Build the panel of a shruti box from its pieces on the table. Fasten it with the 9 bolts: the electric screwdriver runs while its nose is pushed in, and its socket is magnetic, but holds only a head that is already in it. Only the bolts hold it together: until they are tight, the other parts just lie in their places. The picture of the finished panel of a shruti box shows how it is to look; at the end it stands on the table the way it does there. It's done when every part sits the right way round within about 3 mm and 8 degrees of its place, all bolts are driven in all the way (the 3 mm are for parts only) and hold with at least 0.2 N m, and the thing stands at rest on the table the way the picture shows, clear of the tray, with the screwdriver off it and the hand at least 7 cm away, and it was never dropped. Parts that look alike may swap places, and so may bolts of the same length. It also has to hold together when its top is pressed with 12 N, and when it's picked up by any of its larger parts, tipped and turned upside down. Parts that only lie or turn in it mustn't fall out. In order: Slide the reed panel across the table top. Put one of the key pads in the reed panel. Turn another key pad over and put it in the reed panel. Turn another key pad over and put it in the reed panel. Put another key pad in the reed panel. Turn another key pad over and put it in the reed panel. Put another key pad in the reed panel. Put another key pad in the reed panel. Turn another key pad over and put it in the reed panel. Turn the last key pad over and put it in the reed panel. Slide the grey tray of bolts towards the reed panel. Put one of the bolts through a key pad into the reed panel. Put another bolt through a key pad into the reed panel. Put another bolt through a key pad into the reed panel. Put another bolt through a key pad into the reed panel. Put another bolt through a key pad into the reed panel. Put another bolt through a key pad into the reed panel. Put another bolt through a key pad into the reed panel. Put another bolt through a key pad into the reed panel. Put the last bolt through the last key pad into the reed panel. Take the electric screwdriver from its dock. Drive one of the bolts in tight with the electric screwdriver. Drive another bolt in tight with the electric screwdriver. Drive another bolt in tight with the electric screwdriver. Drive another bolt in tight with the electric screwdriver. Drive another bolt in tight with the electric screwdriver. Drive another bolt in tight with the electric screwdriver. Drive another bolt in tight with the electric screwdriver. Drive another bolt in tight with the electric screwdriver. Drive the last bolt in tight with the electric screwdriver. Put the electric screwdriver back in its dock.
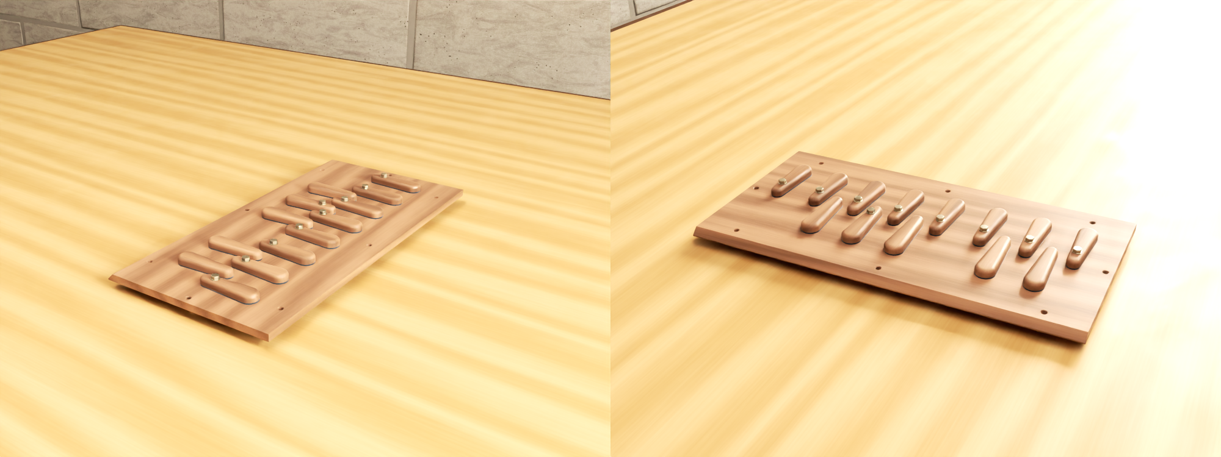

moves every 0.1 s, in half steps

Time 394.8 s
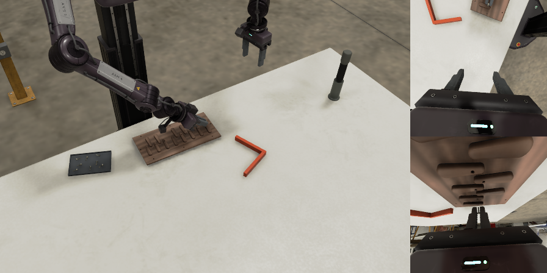C547 R501777524565568534453501588006e401676496 L544726554500600500435500576068e556627620

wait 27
R498500501
R498504501
R498504501
R498504501
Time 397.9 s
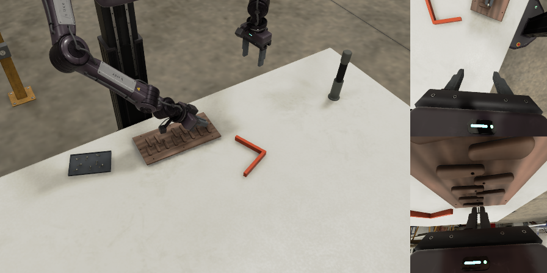C547 R501778524565568534453501588006e401677496 L544726553500600500435500576068e556627620

hold
R496502500
hold
R498502501
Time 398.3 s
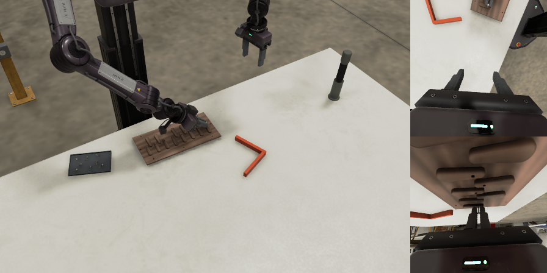C547 R501778524565568534453501588006e402677497 L544726554500600500435500576068e556627620

hold
R498500501
R497502499
hold
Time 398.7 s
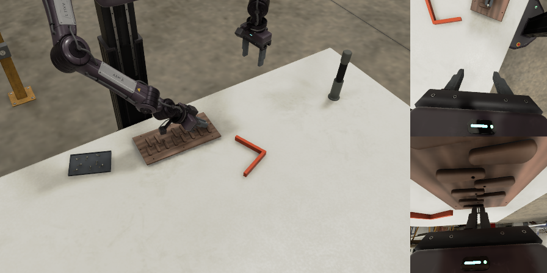C547 R501779524565568534453501588006e402677497 L544726554500600500435500576068e556627620

R498500501
hold
hold
hold
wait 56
